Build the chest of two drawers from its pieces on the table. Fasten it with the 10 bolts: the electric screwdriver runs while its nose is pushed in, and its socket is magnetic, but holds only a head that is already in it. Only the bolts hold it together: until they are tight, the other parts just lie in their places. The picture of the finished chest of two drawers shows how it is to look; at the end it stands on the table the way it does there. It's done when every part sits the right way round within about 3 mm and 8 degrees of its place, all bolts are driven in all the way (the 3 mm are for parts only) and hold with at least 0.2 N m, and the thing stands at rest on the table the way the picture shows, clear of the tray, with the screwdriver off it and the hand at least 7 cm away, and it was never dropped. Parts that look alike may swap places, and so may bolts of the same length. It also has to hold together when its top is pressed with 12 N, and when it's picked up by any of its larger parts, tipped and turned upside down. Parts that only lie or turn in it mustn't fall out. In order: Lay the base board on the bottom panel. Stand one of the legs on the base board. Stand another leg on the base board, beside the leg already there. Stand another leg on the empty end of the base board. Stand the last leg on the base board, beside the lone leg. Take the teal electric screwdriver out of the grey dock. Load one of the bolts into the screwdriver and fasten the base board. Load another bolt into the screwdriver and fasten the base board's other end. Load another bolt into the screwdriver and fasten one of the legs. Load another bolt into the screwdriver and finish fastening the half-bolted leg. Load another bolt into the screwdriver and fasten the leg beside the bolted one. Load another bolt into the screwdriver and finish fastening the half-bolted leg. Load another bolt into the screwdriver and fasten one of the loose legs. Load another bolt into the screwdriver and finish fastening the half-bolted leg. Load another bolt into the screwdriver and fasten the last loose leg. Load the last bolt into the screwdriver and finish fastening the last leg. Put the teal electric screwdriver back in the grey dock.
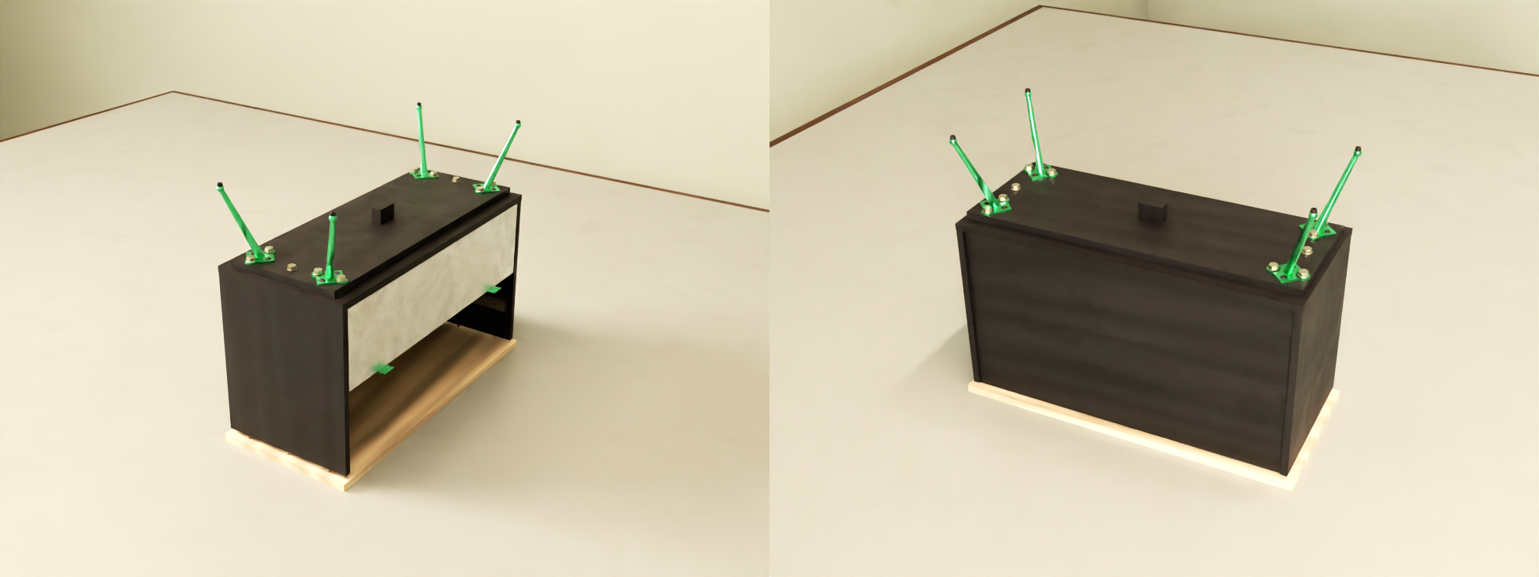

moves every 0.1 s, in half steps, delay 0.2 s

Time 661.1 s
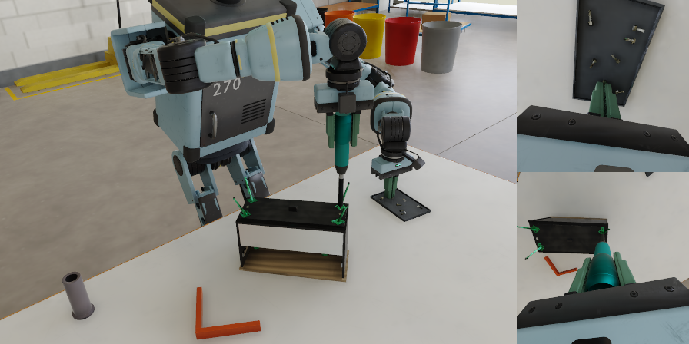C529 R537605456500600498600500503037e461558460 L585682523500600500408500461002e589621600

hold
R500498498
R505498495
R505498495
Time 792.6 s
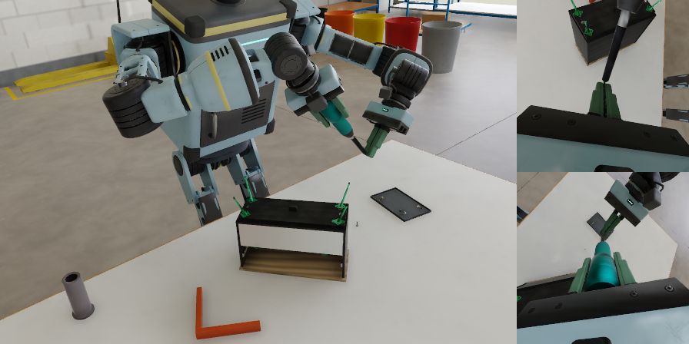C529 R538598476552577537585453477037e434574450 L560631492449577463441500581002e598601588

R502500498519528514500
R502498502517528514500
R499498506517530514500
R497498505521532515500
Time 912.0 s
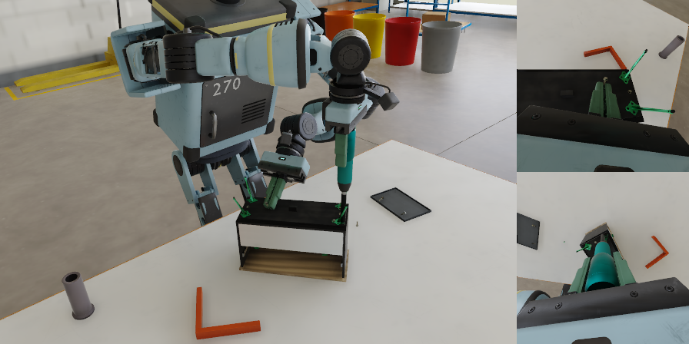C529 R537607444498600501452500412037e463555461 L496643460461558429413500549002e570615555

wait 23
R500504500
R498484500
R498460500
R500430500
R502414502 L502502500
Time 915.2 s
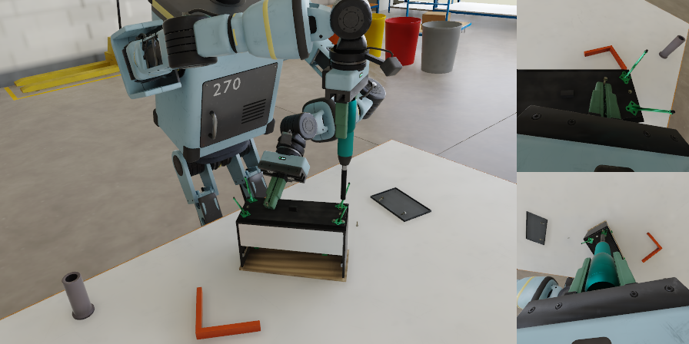C529 R536588444498600501452500412037e465545465 L496642460461559429412500548002e571614555

R500488500 L523462534502500498500
L536474541505502495500
L551492540508506490500
L563514540512508484500e549462531
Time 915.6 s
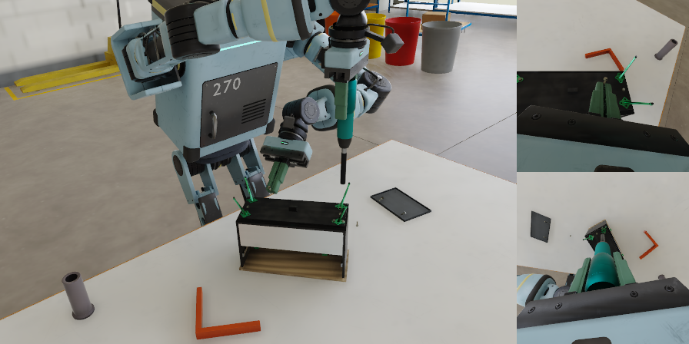C529 R536582444498600501452500412037e465543467 L500633466462560430412501548002e578609558

L575534541514510481500
L581546542517512477500
L586550539517512477500
L586548539517514477500
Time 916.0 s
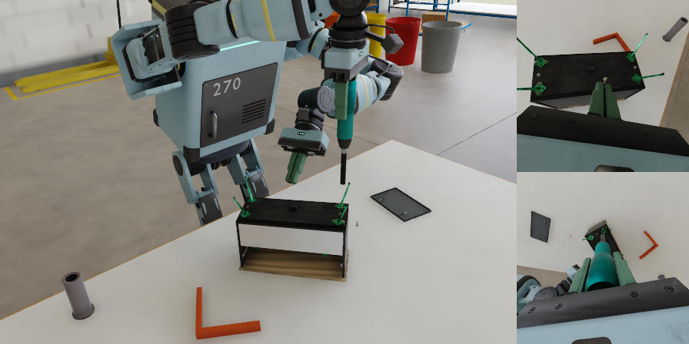C529 R536583444498600501452500412037e465544466 L515638475466570438416507554002e588602566

L585548545519514478500e532468533
L584546549519514478500
L584546549519514479500
L584546547521514480500
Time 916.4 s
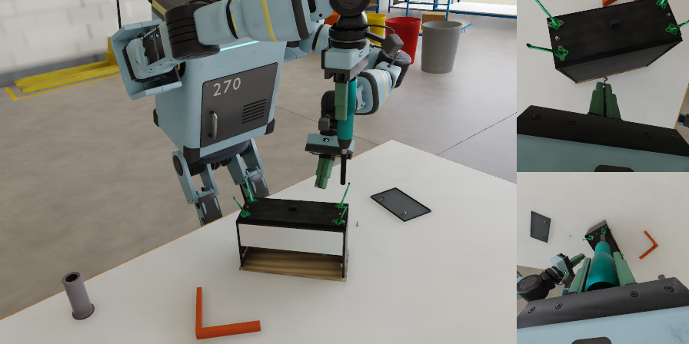C529 R536583444498600501452500412037e465544466 L533648484473583451424513564002e595596574

L585546545521516480500
R500498500 L583546542520516482500
L583546542520516482500e508486518
L585544541520516482500
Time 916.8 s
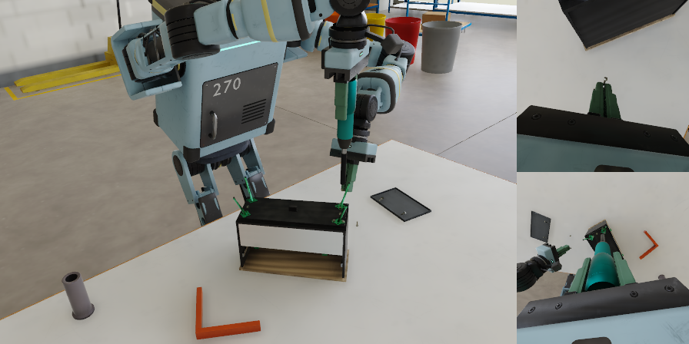C529 R536583444498600501452500412037e465544466 L552658494482592467434514574002e598593580

L587540541520516484500
L586542545522516484500
L589538544522516484500
L581538542521516486500
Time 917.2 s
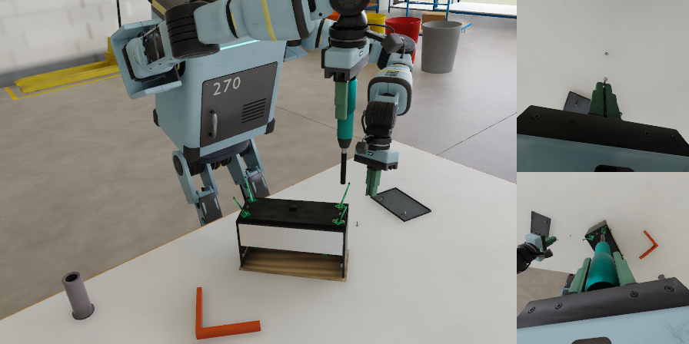C529 R536583444498600501452500412037e465543467 L571667503490598483445509583002e600591583

L570540537517514487500
L551536527512510490500
L532530515508506493500
L515522505505504497500
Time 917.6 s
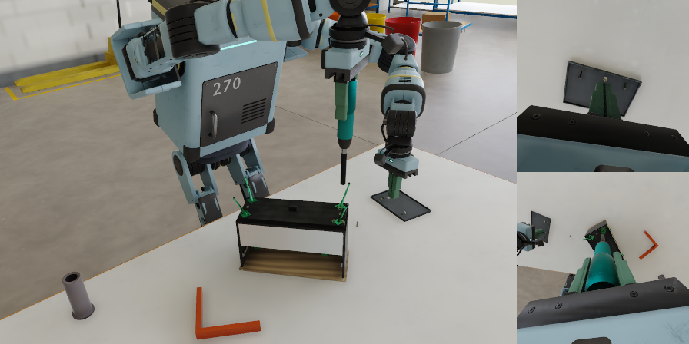C529 R536583444498600501452500412037e465543467 L587676512499600498455502589002e599592584

L505518503
L500514500e499500494
L498512500
L498506500
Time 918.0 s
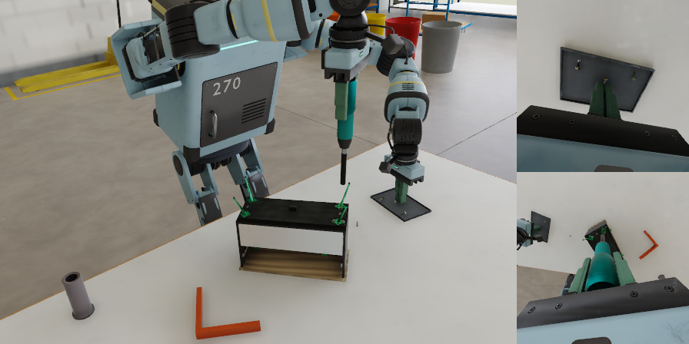C529 R536583444498600501452500412037e465543467 L590680513501600501458500591002e599593582

hold
hold
hold
hold
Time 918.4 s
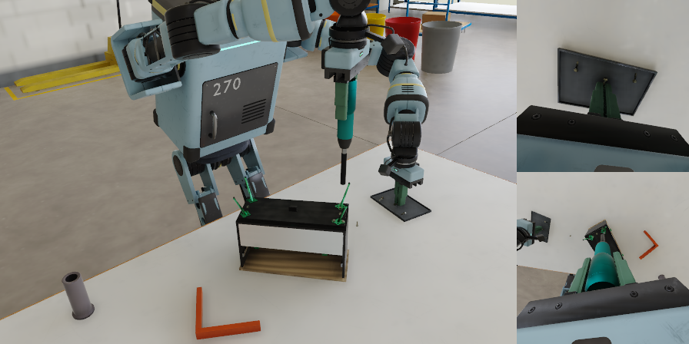C529 R536583444498600501452500412037e465543467 L590682513501600501458500591002e599594582

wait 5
L500502500500500500515
L500502500500500500510
hold
hold
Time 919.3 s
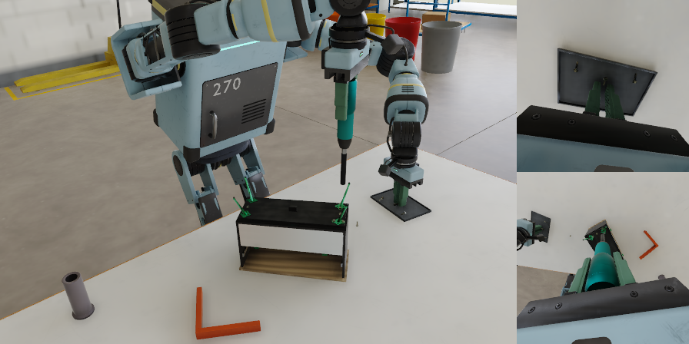C529 R536583444498600501452500412037e465544467 L590682513501600501458500591015e599594582

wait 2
L500498502
L502490502
L504482501
L504476501
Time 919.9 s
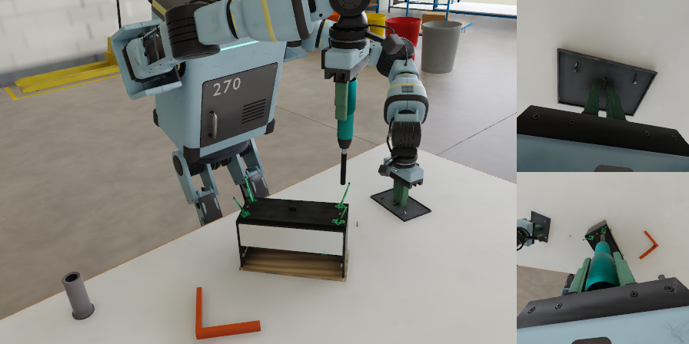C529 R536583444498600501452500412037e465544467 L590682513501600501458500591012e599593582

L503476503
hold
L502496500
L500500500
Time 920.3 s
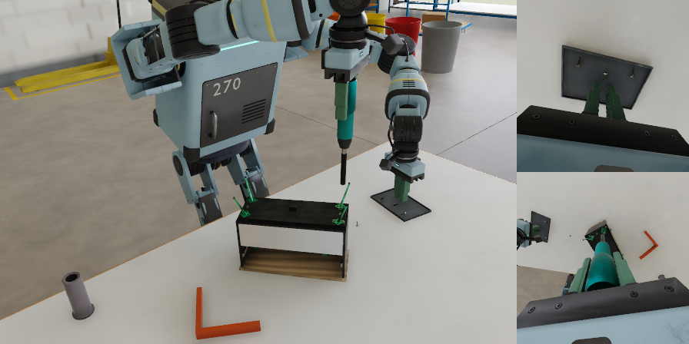C529 R536583444498600501452500412037e465544467 L591677513501600500458500591012e600591583

hold
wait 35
L498500500
L497502497500498500500
L493508496
